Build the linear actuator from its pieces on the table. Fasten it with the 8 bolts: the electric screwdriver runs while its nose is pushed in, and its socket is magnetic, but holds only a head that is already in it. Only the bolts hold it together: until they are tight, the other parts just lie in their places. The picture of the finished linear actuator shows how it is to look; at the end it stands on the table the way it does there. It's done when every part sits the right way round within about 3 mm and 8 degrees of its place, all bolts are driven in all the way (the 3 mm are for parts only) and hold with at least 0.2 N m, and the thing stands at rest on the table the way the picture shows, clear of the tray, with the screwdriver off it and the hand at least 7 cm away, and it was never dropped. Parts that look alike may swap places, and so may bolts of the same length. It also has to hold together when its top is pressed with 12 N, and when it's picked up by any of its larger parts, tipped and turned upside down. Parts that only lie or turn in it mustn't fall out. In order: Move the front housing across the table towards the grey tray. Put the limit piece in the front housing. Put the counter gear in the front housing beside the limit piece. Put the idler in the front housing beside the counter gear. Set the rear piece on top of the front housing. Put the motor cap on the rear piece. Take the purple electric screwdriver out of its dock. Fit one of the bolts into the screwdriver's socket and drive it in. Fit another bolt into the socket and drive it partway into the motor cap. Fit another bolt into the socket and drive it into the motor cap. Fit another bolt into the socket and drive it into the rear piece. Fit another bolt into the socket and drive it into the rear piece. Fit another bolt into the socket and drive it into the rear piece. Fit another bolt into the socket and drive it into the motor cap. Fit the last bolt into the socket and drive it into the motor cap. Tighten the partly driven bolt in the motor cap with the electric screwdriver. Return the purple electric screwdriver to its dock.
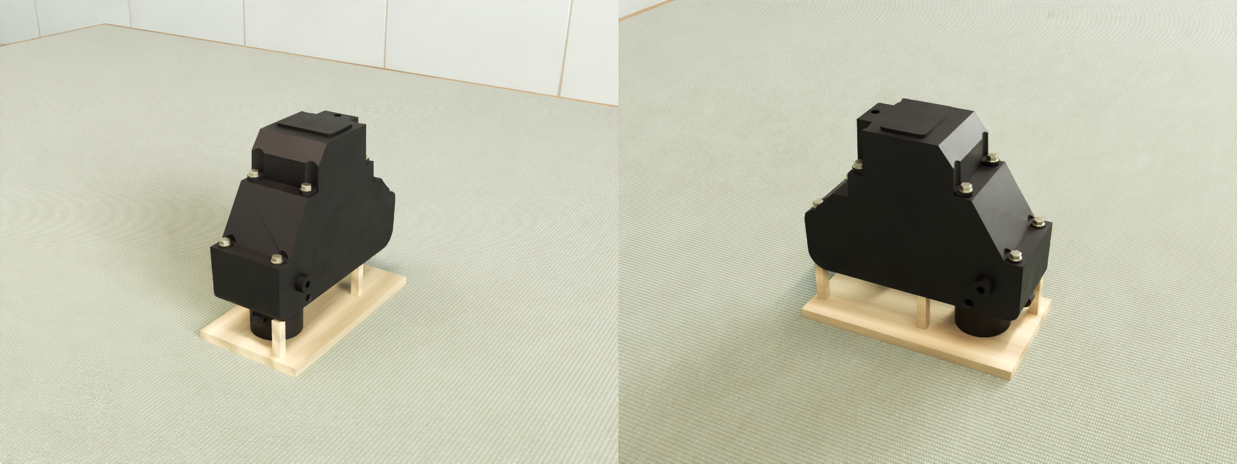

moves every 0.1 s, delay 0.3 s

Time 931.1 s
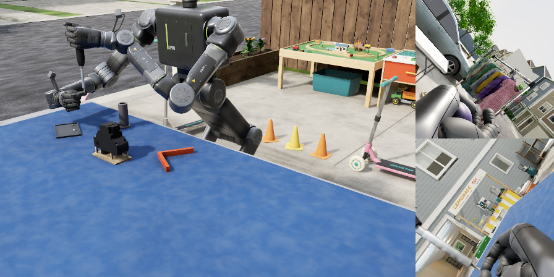C521 R380615664597481485483492402000t518541606i519553607m507544569r490541562l478540555e379621760 L365556672412489546544513589000t536437603i520464569m505465569r491469564l478468559e473615647

hold
hold
hold
hold
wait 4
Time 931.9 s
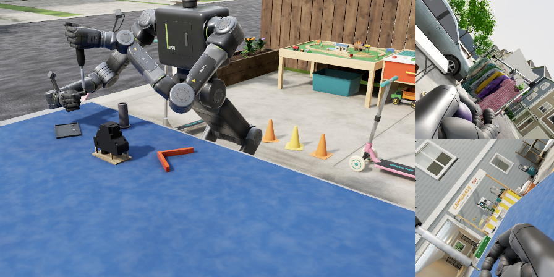C521 R380615664597481485483492402000t518541606i519553607m507544569r490541562l478540555e379621760 L365556672412489546544513589000t536437603i520464569m505465569r491469564l478468559e473615647

Li501490487
Lr499490491
Ll499490489
hold
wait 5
